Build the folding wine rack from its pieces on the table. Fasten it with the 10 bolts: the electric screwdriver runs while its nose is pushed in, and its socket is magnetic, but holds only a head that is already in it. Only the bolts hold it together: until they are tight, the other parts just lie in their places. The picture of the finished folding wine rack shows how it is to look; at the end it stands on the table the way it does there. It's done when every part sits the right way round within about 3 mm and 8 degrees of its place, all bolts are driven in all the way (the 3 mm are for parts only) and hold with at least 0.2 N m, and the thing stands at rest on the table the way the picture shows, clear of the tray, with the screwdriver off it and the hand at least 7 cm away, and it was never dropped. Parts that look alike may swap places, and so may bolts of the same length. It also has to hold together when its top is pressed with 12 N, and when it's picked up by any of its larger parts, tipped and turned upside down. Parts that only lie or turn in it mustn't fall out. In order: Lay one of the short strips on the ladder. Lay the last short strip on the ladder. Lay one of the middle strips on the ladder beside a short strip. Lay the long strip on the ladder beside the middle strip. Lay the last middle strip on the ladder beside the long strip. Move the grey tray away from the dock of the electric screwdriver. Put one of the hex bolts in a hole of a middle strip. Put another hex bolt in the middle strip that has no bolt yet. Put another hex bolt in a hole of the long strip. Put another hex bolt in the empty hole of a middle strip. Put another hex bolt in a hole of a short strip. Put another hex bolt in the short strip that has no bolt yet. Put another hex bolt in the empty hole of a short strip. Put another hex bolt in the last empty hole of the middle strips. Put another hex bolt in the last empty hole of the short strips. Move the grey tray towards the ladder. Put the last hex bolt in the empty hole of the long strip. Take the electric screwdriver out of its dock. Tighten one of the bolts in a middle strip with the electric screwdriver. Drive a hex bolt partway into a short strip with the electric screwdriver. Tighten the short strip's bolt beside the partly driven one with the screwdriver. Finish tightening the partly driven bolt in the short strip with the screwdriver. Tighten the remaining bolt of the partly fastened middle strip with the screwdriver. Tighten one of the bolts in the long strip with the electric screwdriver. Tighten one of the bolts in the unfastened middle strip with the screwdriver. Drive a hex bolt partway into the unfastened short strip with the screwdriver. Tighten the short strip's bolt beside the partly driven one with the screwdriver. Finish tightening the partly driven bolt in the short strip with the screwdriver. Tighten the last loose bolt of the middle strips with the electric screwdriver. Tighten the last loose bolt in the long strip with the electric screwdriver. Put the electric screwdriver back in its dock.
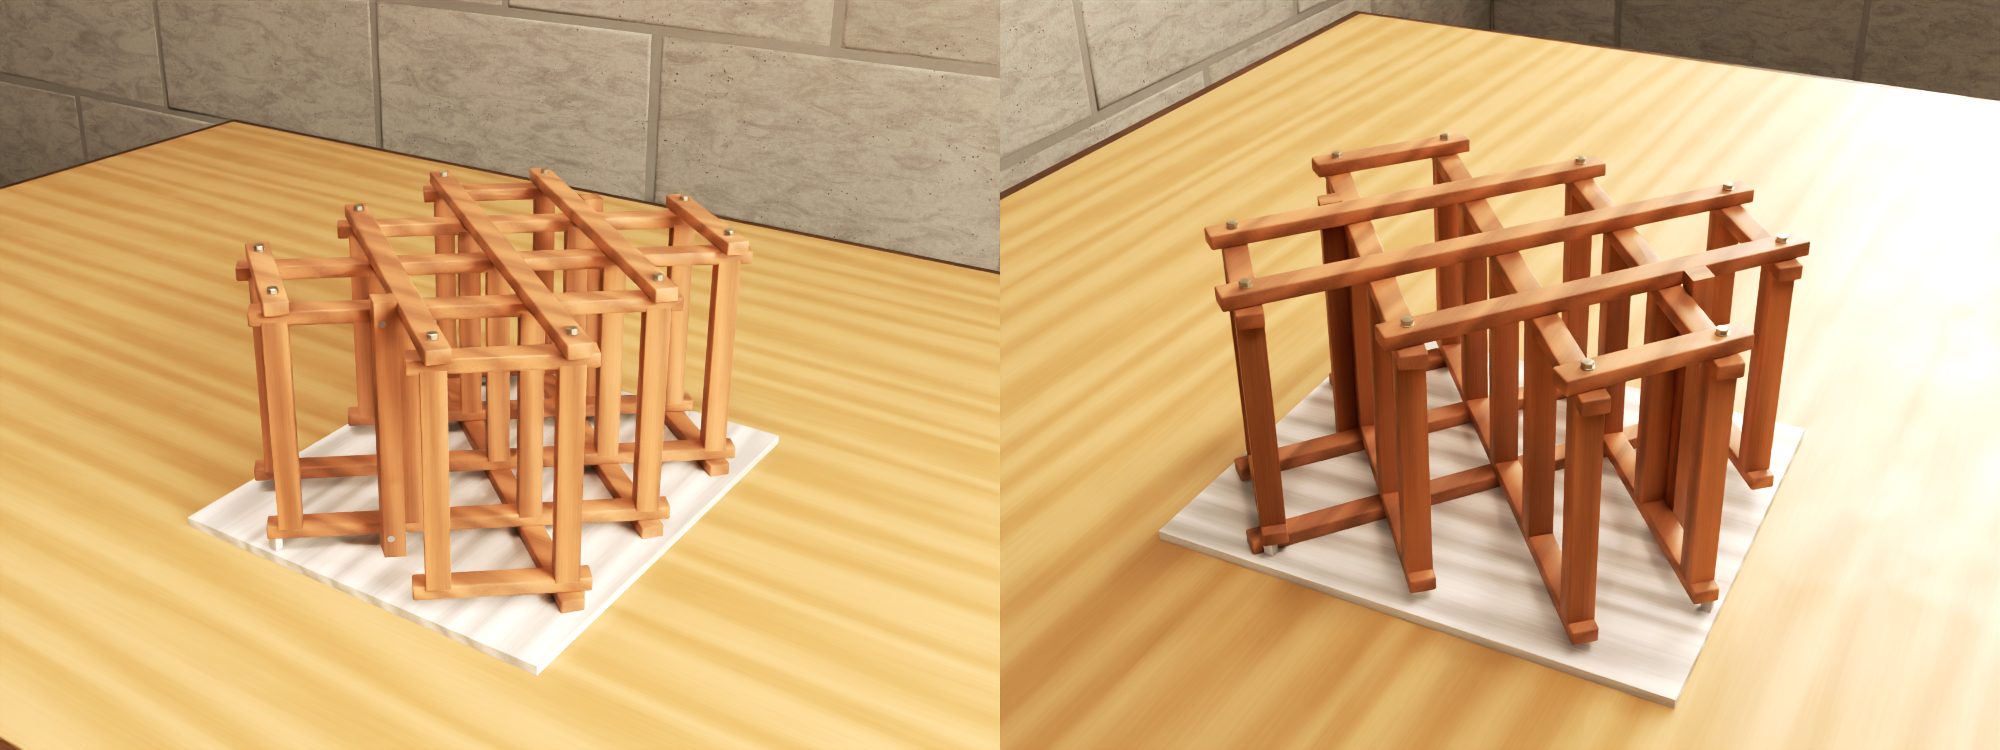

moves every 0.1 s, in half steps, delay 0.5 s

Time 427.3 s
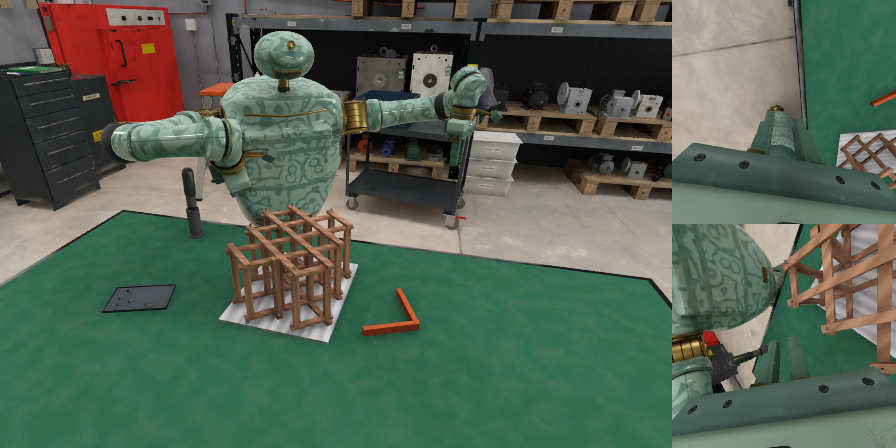C528 R443592465497574568538563432013e381563462 L587592519500600500444500417026e594564586

R453504480498528524500
R452508476498528524500e481482513
R452504472498528524500
R453506474497528522500
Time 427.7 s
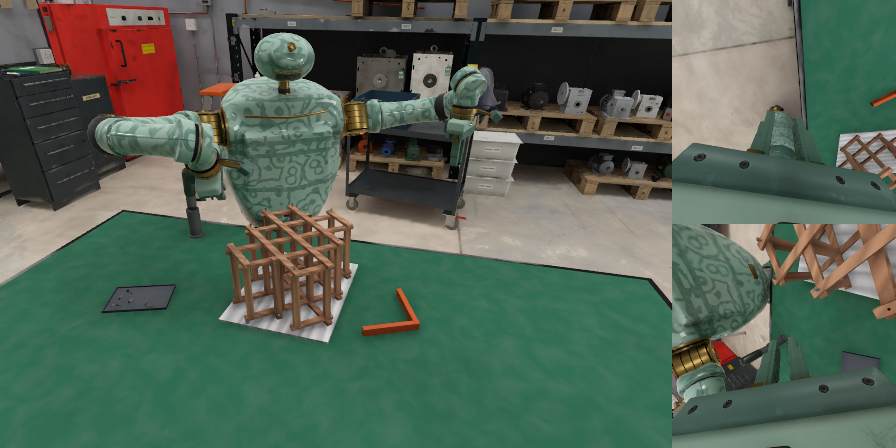C528 R432593461499574567511567426013e374560466 L587592519500600500444500417026e594565586

R454510476498528524500
R458512474498528524500
R460510476499528523500
R459512478499528522500
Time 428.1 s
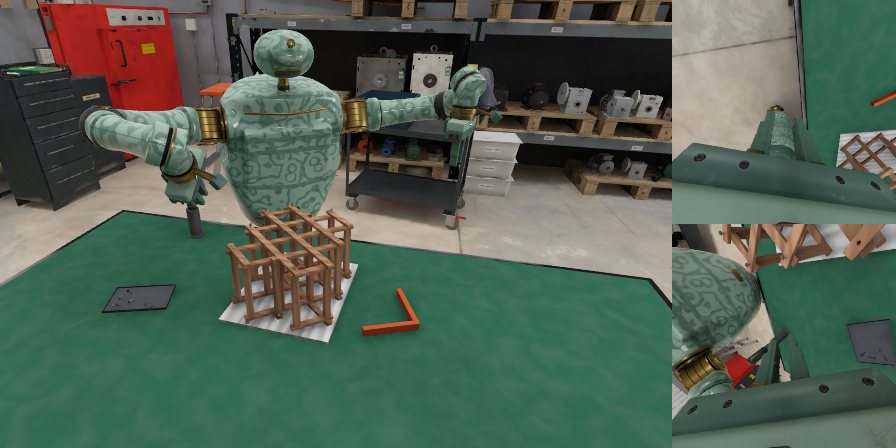C528 R422595456500575566483565426013e369556469 L587592519500600500444501417026e593564586

R459516478497528522500
R458520474498528524500
R457520472499528523500
R456522470499530522500
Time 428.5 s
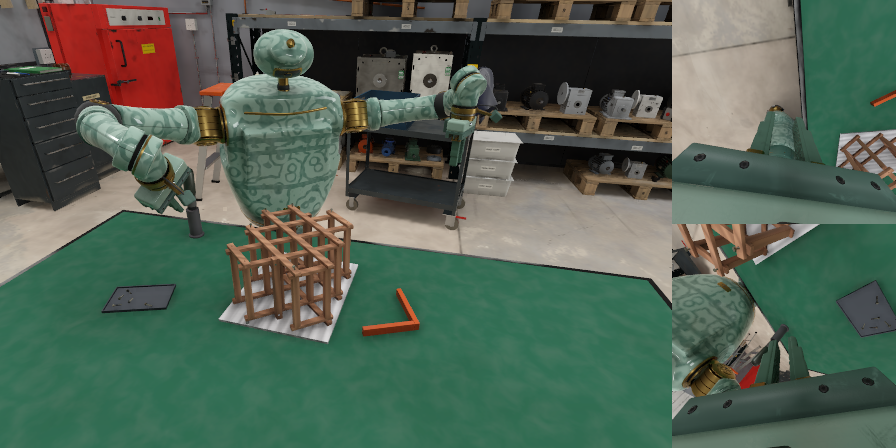C528 R411597449501576565453558433013e366554471 L587592519500600500444501417026e593564586

R454524471497530522500
R454526471498528524500
R454528471499528523500
R461532471499528522500
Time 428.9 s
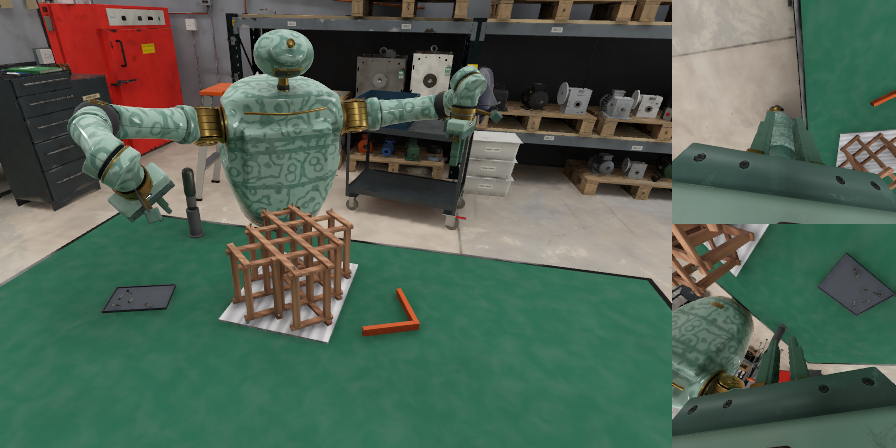C528 R403600445502577564434549443013e365554471 L587591519500600500444501417026e593564586

R461536471499530522500
R463540472499530522500
R462546475499530522500
R463556477499528522500
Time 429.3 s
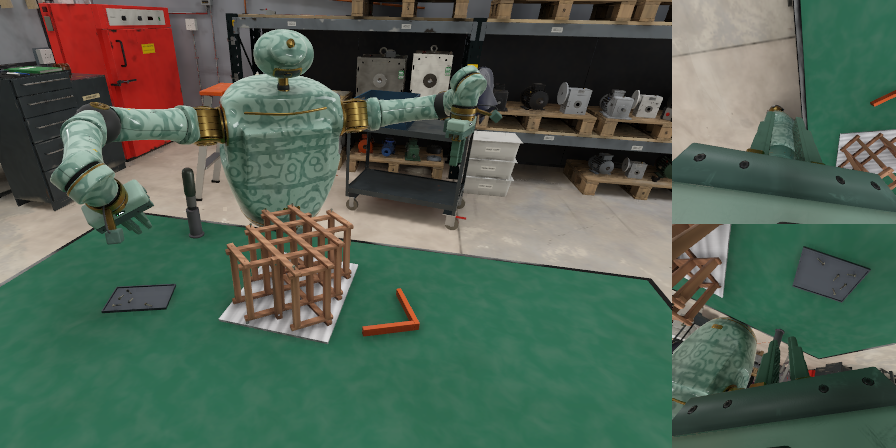C528 R393605438503578563416536460013e366556471 L587591519501600500444501417026e593564586

R463564483499526522500
R465576491498524520500
R471586501499520515500
R479590511499514509500
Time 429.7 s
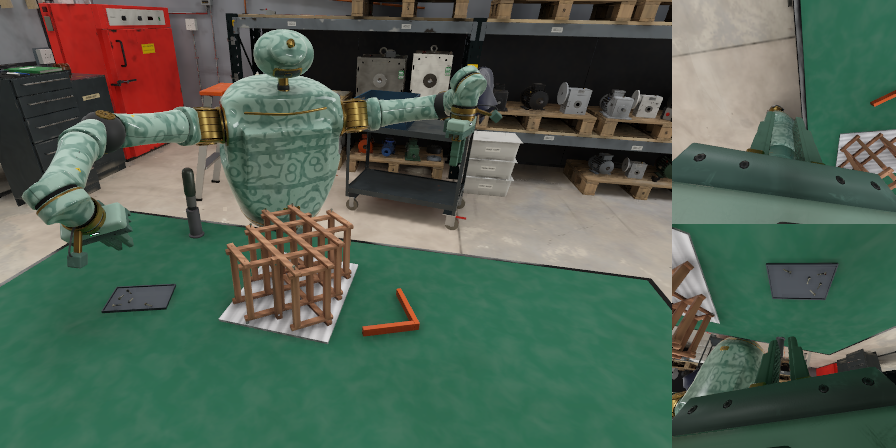C528 R385613432504578562404521480013e369560468 L587592519501600500444501417026e593564586

R487586519497508505500
R494570521
R498554520
R501538516
